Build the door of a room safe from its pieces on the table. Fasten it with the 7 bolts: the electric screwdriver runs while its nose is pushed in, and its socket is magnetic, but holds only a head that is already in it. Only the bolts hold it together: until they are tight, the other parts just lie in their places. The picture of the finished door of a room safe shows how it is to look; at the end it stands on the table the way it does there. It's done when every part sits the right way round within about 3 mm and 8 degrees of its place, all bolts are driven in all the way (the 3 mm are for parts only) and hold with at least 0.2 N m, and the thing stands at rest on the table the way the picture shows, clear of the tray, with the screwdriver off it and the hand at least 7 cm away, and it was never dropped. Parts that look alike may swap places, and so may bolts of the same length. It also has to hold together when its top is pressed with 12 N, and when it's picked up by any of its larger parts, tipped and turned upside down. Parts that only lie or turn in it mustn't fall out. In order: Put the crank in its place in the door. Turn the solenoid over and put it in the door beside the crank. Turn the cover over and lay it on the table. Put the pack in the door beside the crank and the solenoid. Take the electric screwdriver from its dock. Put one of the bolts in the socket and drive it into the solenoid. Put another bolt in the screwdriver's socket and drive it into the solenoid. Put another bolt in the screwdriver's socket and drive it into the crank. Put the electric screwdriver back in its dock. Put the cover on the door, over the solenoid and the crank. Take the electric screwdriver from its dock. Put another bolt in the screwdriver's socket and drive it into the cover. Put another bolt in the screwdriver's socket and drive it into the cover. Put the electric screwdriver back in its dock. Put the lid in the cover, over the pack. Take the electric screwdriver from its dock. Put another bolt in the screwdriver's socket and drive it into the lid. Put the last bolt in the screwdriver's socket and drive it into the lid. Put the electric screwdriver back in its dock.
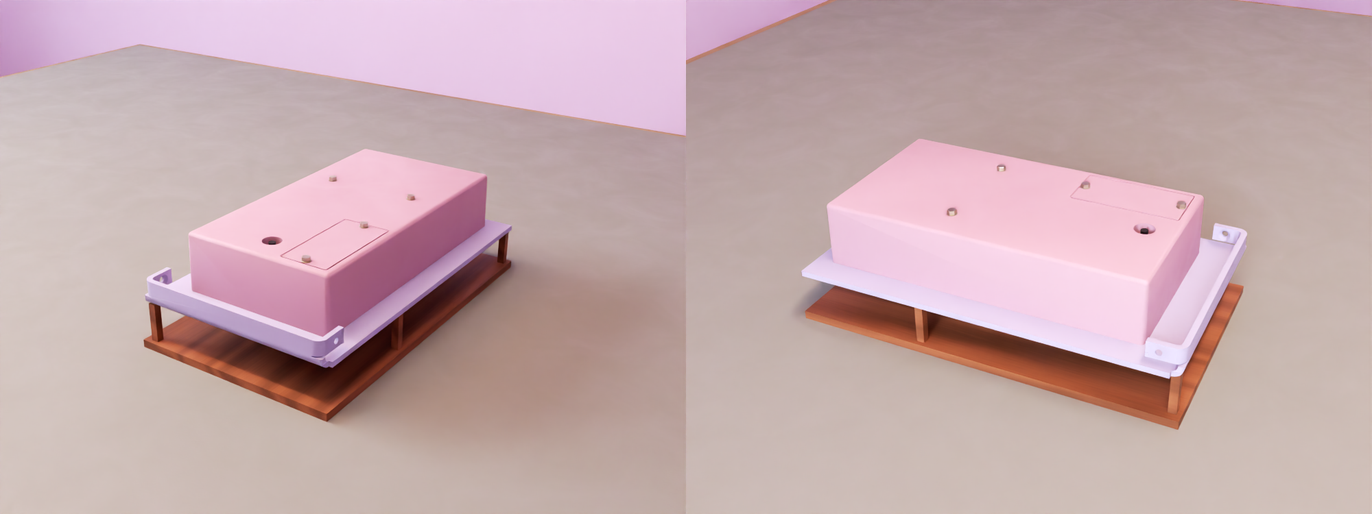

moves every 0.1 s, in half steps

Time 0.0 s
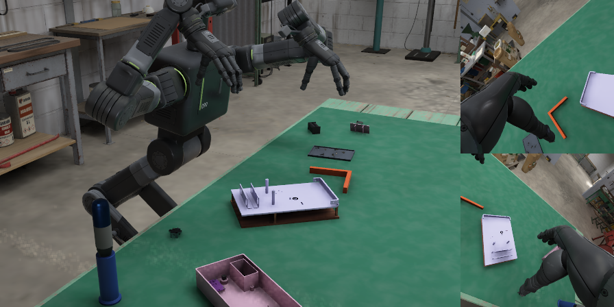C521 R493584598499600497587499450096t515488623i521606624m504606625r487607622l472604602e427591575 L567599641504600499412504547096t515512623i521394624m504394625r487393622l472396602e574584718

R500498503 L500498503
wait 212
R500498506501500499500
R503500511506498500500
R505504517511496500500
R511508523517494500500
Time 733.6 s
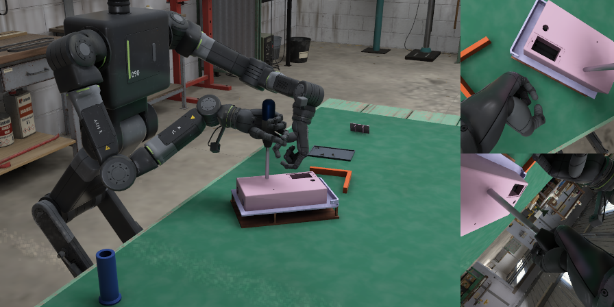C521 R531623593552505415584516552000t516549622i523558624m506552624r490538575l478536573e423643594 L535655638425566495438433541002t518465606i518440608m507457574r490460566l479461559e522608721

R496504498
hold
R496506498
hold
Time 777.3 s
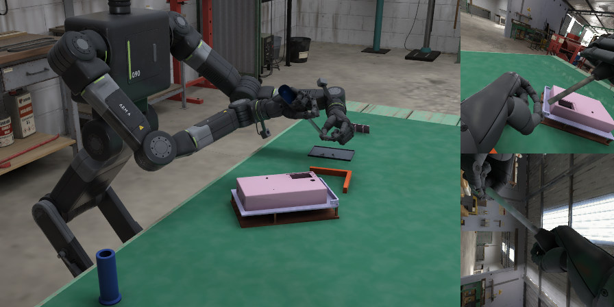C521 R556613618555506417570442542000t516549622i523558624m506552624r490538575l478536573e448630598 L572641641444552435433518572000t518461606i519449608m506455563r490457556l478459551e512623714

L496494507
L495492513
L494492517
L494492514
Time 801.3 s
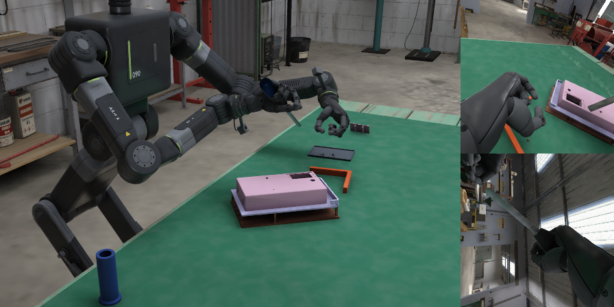C521 R540606615570506429561442555000t516549622i523558624m506552624r490538575l478536573e440631582 L572640650455566439420501560005t517468606i518438608m507457574r490459566l478461559e508625726

R375494503500448500500 L484534521560476470500
R381498506501448501500e392482393 L480536514563476470500
R392502506501456501500i500496499 L479534507563476470500
R407502504501464501500 L479536504563476470500
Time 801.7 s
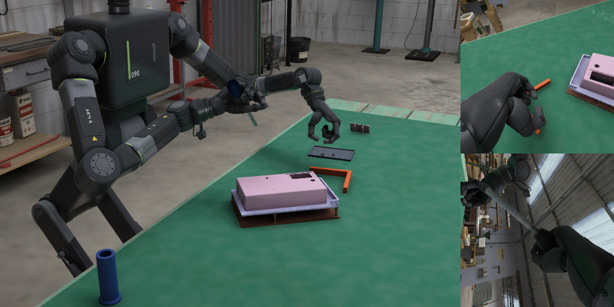C521 R518606617589507455540442571000t516549622i523558624m506552624r490538575l478536573e419629561 L569648654479592468411496545005t517468606i518438608m507457574r490459566l478461559e506623735

R432500501501476501500 L480536500562476469500
R456498500501486501500t500508496e462484472 L482536498563474470500
R480496500 L485542495563474470500
L487548495560476470500
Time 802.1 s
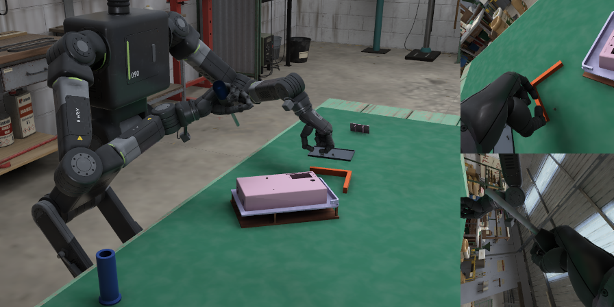C521 R510606618593507463534442574000t517549622i524558625m506552624r490538575l478536573e409626555 L567654656499600502404498529005t517468606i518438608m507457574r490459566l478461559e508624728

R500498500 L489552497551480476500
L492550497540486481500
L494542500523492489500
Ri499495498 L496530501
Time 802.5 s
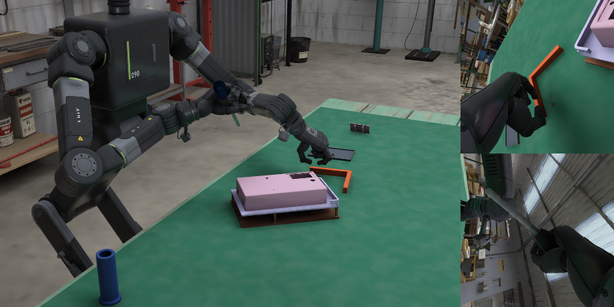C521 R510606618593507463534442574000t517549622i524558625m506552624r490538575l478536573e409626555 L566664656510595530402505519005t517468606i518438608m507457574r490459566l478461559e508627719

L496516504
Rt500508497 L497506503
Ri499496499
hold
hold
hold
hold
hold
hold
hold
hold
hold
hold
hold
hold
hold
hold
hold
hold
hold
Ri499495498
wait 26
Rt501509496
hold
hold
hold
hold
hold
hold
hold
hold
hold
hold
hold
hold
hold
hold
hold
hold
hold
hold
hold
hold
hold
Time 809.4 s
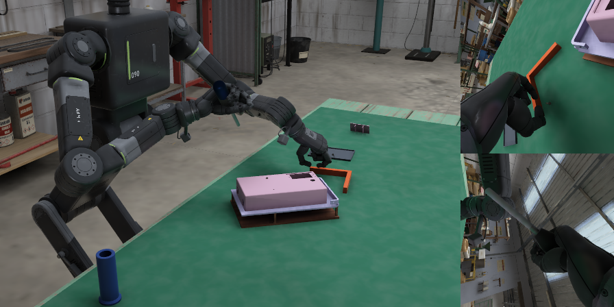C521 R510606618593507463534442574000t517549622i523558624m506552624r490538575l478536573e409626555 L565666656510595530402504519005t517468606i518438608m507457574r490459566l478461559e507628719

L497504500
L497514500
L497526500
L500532500
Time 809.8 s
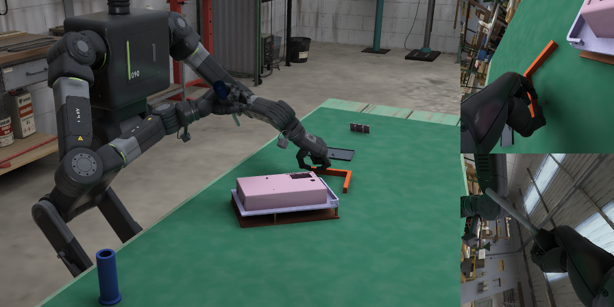C521 R510606618593507463534442574000t517549622i523558624m506552624r490538575l478536573e409626555 L565670656510595530402504519005t517468606i518438608m507457574r490459566l478461559e506629719

L500530500
L501522501
L499512501
hold
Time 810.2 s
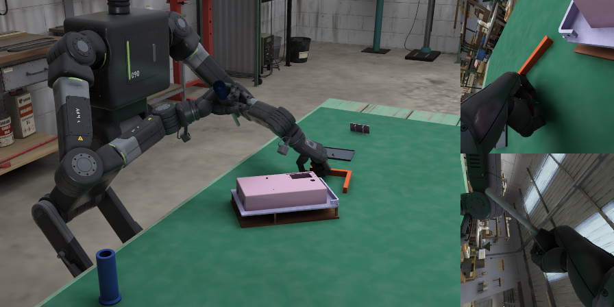C521 R510606618593507463534442574000t517549622i523558624m506552624r490538575l478536573e409626555 L566674656510595530402504519005t517468606i518438608m507457574r490459566l478461559e505630718

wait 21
Rt501508497
hold
hold
hold
hold
hold
hold
hold
hold
hold
Lt500496500i500505500
Lt500495500
Li500505500
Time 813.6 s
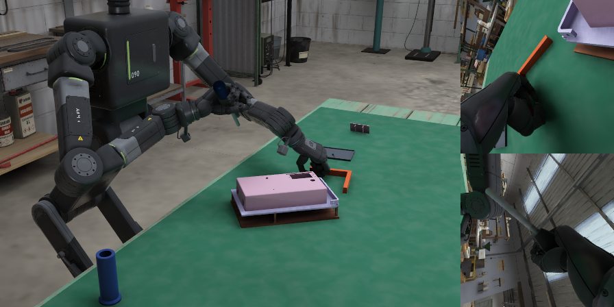C521 R510606618593507463534442574000t517549622i523558624m506551624r490538575l478536573e409626555 L565674656510595530402504519001t517465606i518441608m507457574r490459566l478461559e505630718

Li501505500
Li501505500
Lt500499500i501505500
Lt500498500
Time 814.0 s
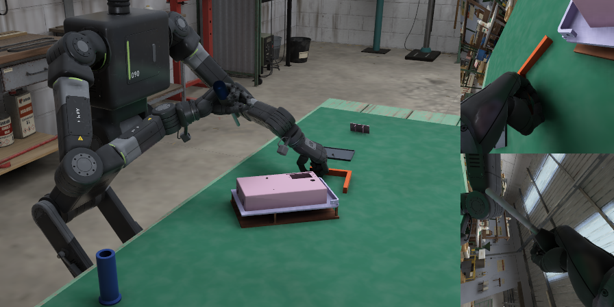C521 R510606618593507463534442574000t517549622i523558624m506551624r490538575l478536573e409626555 L565674656510595530402504519000t517463606i519447608m507457574r490459566l478461559e505630718

Lt500496500
Lt500500499i500502499
L500498500t500498498i500504497m500500497r500500498l501500498
Lr500500497
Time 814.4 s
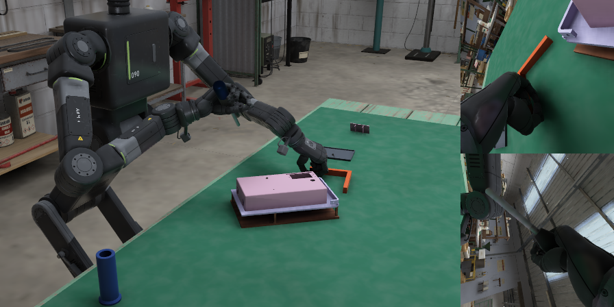C521 R510606618593507463534442574000t517549622i523558624m506551624r490538575l478536573e409626555 L565674656510595530402504519000t517462606i519448608m507457574r490459565l479461559e505630718

Lt501496499i501504498m500500497l501500497
Lm500500497r500500497
Rt500509496 Lm500500497r500500497l500500498
Lm500500497l500500498
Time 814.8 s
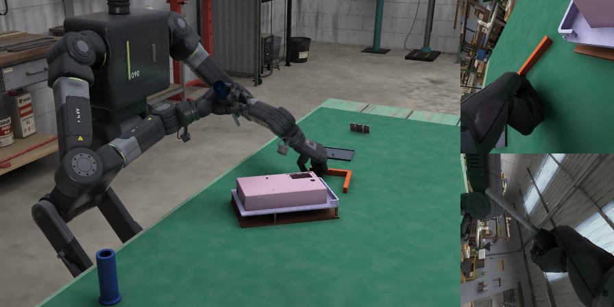C521 R510606618593507463534442574000t517549622i523558624m506551624r490538575l478536573e409626555 L565674656510595530402504519000t518462607i519448608m507457570r490460562l479461556e505630718

Lt500497498m500500497r500499497l500499498
Lm500500497
Lm500499498l500499499
Lr500499499l500499499
Lm500499499
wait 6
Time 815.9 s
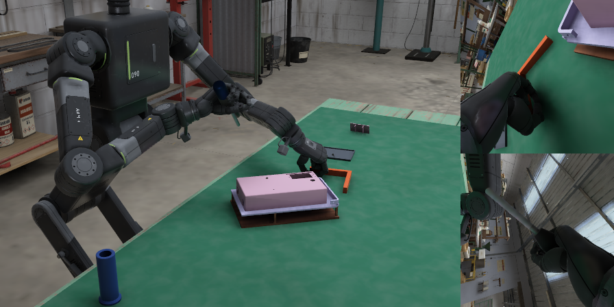C521 R510606618593507463534442574000t517549622i523558624m506551624r490538575l478536573e409626555 L565674656510595530402504519000t517462606i520449608m507455565r490458559l479459553e505630718

hold
hold
Rt501508496
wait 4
Rt500508497i499496499 L499494501
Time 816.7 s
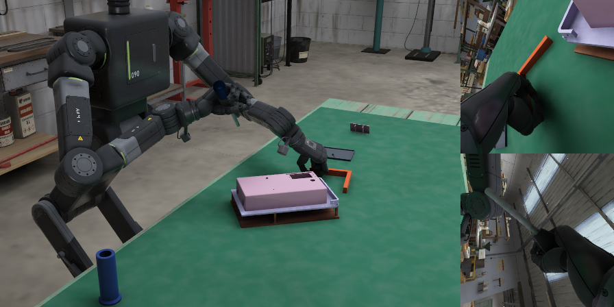C521 R510606618593507463534442574000t517549622i523558624m506551624r490538575l478536573e409626555 L565674656510595530402504519000t517462606i520449608m507455565r490458559l479459553e505630718

L499490501
L500488500
L501488499
hold
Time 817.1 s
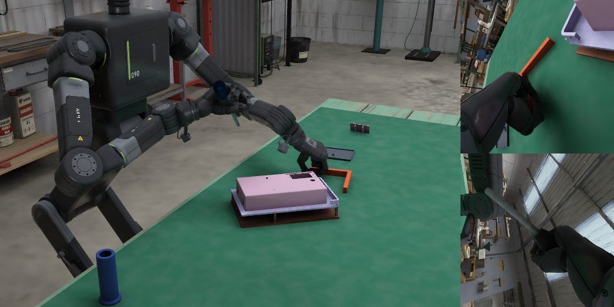C521 R510606618593507463534442574000t517549622i523558625m506551624r490538575l478536573e409626555 L566672656510595530402504519000t517462606i520449608m507455565r490458559l479459553e505629718

Rm500495498 Lt501496498
hold
hold
Rt500509496i499495498
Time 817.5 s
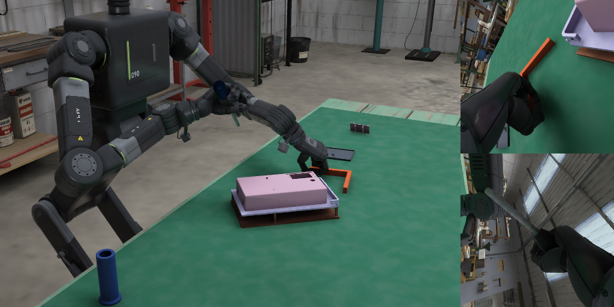C521 R510606618593507463534442574000t517549622i523558625m506551624r490538575l478536573e409626555 L566672656510595530402504519000t518462606i520449608m507455565r490458559l479459553e505629718

hold
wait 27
L497498500496500501500
L493496498489500503500
L490496496477500505500
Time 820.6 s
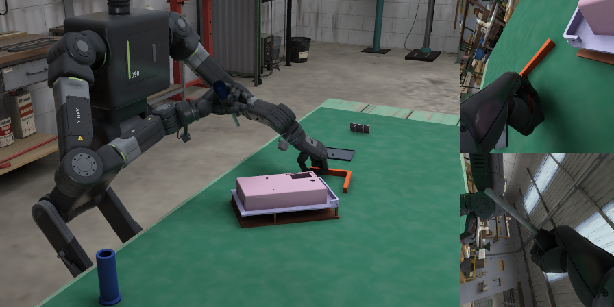C521 R510606618593507463534442574000t517549622i523558624m506551624r490538575l478536573e409626555 L565672656509596526402504519000t518462606i520449608m507455565r490458559l478459553e505630719

Rt499509496 L485498493469500508500
L482498490463500508500
L480498488462500506500
L482498487462500506500e479504539
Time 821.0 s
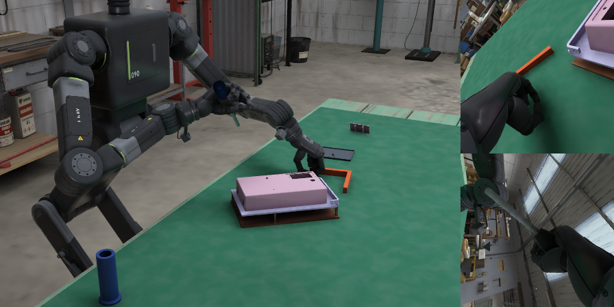C521 R510606618593507463534442574000t517549622i523558624m506551624r490538575l478536573e409626555 L562673653505600502402504518000t518462606i520449608m507455565r490458559l479459553e501631726

L482498487462500509500
L482500487462500509500
L482500487462500509500
L482502487463500508500
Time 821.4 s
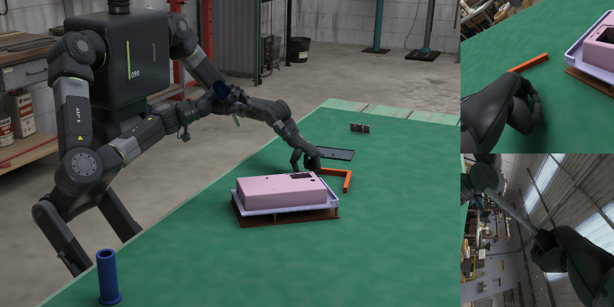C521 R510606618593507463534442574000t517549622i523558624m506551624r490538575l478536573e409626555 L558673649498597476402503517000t518462606i520449608m507455565r490458559l479459553e496632732

L483500488463500508500
L482502490466500508500
L486504491472500505500
L490506496483500502500
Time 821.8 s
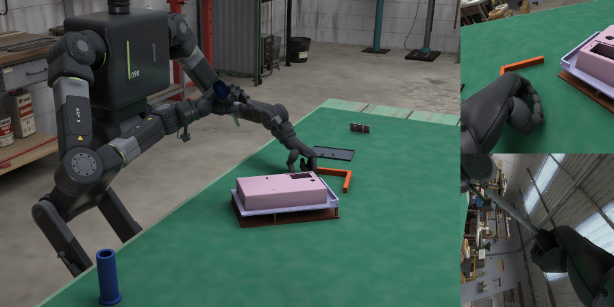C521 R510606618593507463534442574000t517549622i523558624m506551624r490538575l478536573e409626555 L555674647495590457401502517000t518462606i520449608m507455565r490458559l479459553e491634737

L494508497
L496506498497500500500
Ri500496499
L500500500
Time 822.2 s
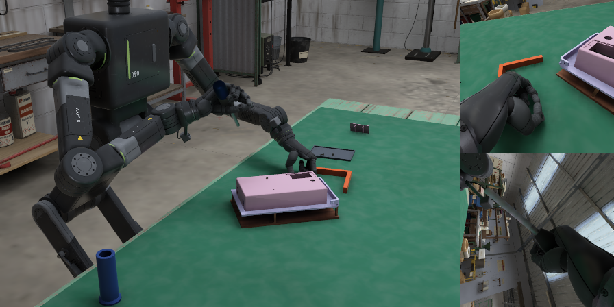C521 R510606618593507463534442574000t517550622i524558625m506551624r490538575l478536573e409626555 L555675646495589454401503517000t518462606i520449608m507455565r490458559l479459553e489635738

hold
hold
hold
Rt500509496
hold
hold
hold
hold
Lt500497498
hold
hold
hold
hold
hold
hold
hold
hold
hold
Ri498495498
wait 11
Lt500498499i500502499
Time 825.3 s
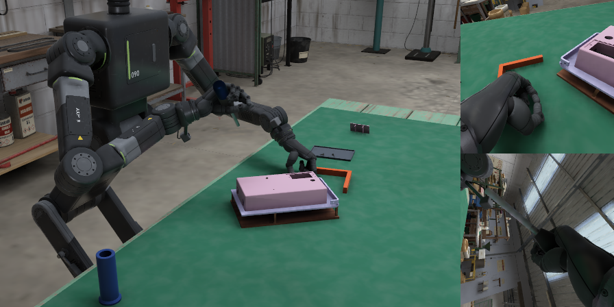C521 R510606618593507463534442574000t517550622i523558624m506551624r490538575l478536573e409626555 L555675646495589454401503517000t518462606i520449608m507455565r490458559l479459553e490635738

Lt500499500i500501500
Lt500501500i500499500
Lt500502500i500498500
Lt500503500i500497500
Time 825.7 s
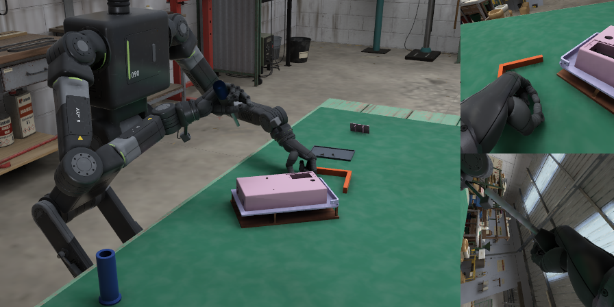C521 R510606618593507463534442574000t517550622i523558624m506551624r490538575l478536573e409626555 L555675646495589454401503517000t518463606i519448608m507455565r490458559l479459553e490635738

Lt500506500i499491500m500501503r500500502l500500502
Lm500501505r500501505l500501504
Lt500502500m500500506
Lm500500506r500501504
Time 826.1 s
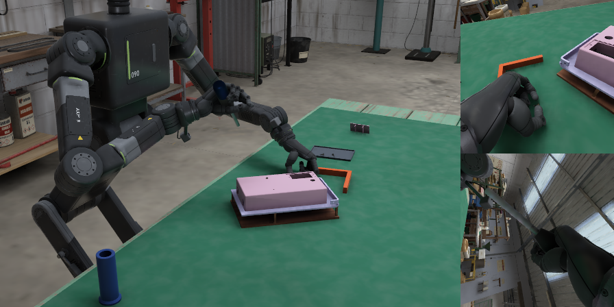C521 R510606618593507463534442574000t517550622i523558624m506551624r490538575l478536573e409626555 L555675646495589454401503517005t518468606i519440608m507456570r490459563l478460556e490635738

Lr500501503l500500502
Lr500500502
Lr500500502l501501502
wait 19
Rt499509496
Ri500496499
hold
hold
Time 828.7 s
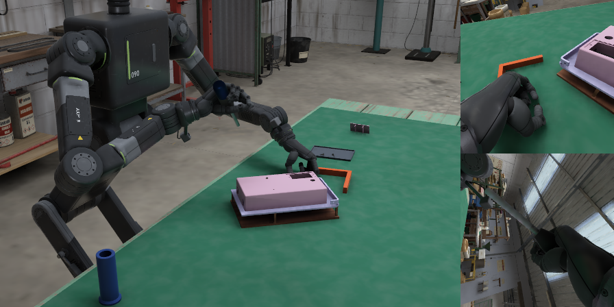C521 R510606618593507463534442574000t517550622i523558624m506551624r490538575l478536573e409626555 L555675646495589454401503517004t518467606i518439608m507456574r490460566l479461559e490635738

Ri499495498
hold
hold
hold
hold
hold
hold
hold
Rt500509496
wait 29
L500490503503502500500
L503480506504504499500t500499500i500501499
L505470514510512496500t500498499i500503498r500500499
L508466523516520496500t500495498i500506497m500500498r500500497l500500498
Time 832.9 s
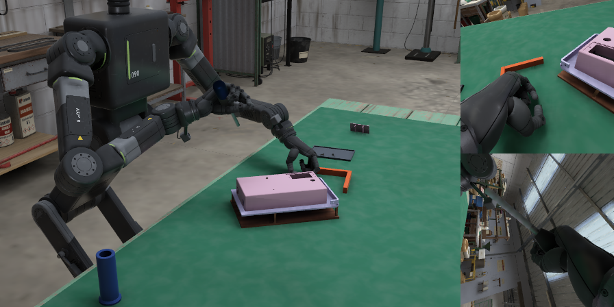C521 R510606618593507463534442574000t517550622i523558624m506551624r490538575l478536573e409626555 L555672648494590457402503520003t518466606i518440607m507456574r490460566l479461559e492633739

L509470524516522496500t501492496i501508496m500500497l500500497
L507476519513518496500t500501501i500498501m499500501r500500501l500500501
L500488508507510499500l500500502
Li499495503l500500502
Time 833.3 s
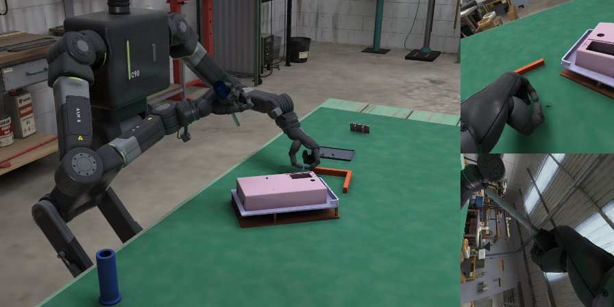C521 R510606618593507463534442574000t517550622i523558624m506551624r490538575l478536573e409626555 L557668652492594466405503531000t518462605i519444606m506456573r490460565l479461558e497627743

Lm500500501
hold
L500496500
hold
hold
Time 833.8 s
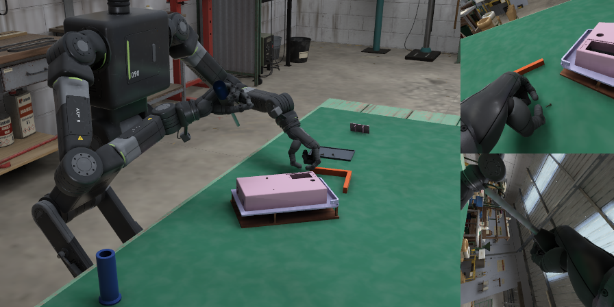C521 R510606618593507463534442574000t517550622i523558624m506551624r490538575l478536573e409626555 L557668652491594466405503532002t518466606i518440608m506456574r490460566l479461559e497627743

hold
hold
hold
hold
hold
hold
Rt501509496
hold
hold
hold
Rt500509496
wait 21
L499500499
L499504496500506500500
L496508490500512500500
L495516486500520500500
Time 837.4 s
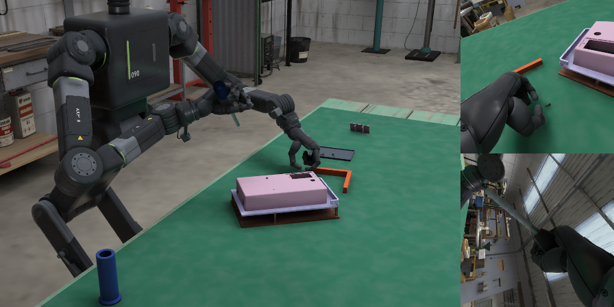C521 R510606618593507463534442574000t517550622i523558624m506551624r490538575l478536573e409626555 L557669651490594466407503535002t518466606i518440608m506456574r490460566l479461559e498627742

L493524481500524500500
L495528483500524500500
L496524487499518499500
L496520496
